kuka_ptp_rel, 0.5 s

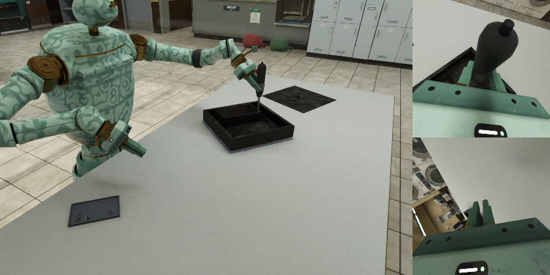R joints 60 73 -65 140 47 -55 -16, 485 -200 874, 67 40 -62, -62 -16 -77, 9. L joints 81 46 -51 92 71 -87 61, 714 305 990, 75 -1 -67, -1 -100 0, 35. Torso joints 221. Base. Camera 1088 -805 1407, -43 75 -50, 87 50 0

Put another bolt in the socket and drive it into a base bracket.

R: PTP_REL {A1 0.65, A2 1.40, A3 4.28, A4 -3.98, A5 15.35, A6 -11.31, A7 32.70}
R: GRIP(9.6)
L: PTP_REL {A1 -1.22, A2 -2.56, A3 1.53, A4 -16.93, A5 -4.20, A6 12.61, A7 -14.07}
L: GRIP(25.8)
